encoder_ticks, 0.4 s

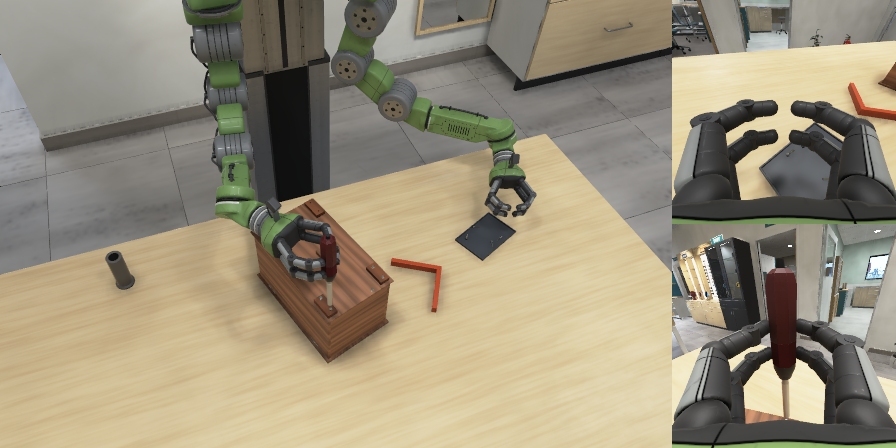R joints 10 -1 56 65 78 -54 54, 732 -153 1125, 87 50 7, 50 -87 -3, 23, tips 18 -20 145, 18 18 145, -18 19 145, -18 -20 145. L joints 50 -16 58 48 99 -84 29, 567 420 860, 91 -33 -26, -35 -94 0, 12, tips 18 14 131, 18 -14 131, -18 -14 131, -18 14 131. Torso joints 641. Base. Camera 1341 -361 1988, -61 23 -76, 34 94 0
2166,2034,2684,2786,2933,1439,2661,23,18,-20,145,18,18,145,-18,19,145,-18,-20,145,2615,1871,2704,2589,3169,1096,2378,12,18,14,131,18,-14,131,-18,-14,131,-18,14,131,641,0,0,2048

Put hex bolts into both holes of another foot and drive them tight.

2164,2032,2680,2788,2936,1444,2654,8,18,3,134,16,-15,127,-20,-15,127,-18,14,127,2615,1871,2704,2589,3170,1096,2378,12,18,14,131,18,-14,130,-18,-14,131,-18,14,131,641,0,0,2048
